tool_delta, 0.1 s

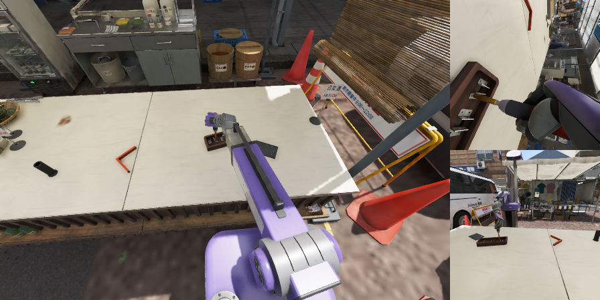R -57 734 726, 20 70 68, -98 9 20, 11, tips 15 33 121, 21 59 122, 5 60 121, -13 56 120, -28 57 107. Base. Head -5 54. Camera 1653, 0 81 59, 100 0 0

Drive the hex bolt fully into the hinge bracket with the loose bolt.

R498498500500500500489t502511496i499492498l500500500 B500500500
